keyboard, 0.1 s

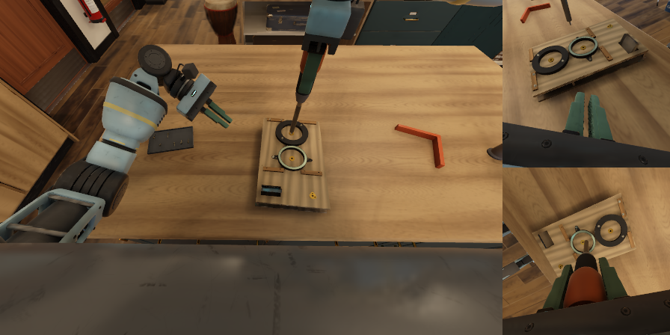R 106 202 317, -2 100 1, 27 0 96, 37. L -72 364 370, 76 59 -28, -54 33 -77, 8. Base. Camera 475, 0 86 51, 100 0 0

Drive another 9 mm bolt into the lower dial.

R> d12 f8 s5 x36 L> a20 f7 w3 i6 e4 j4
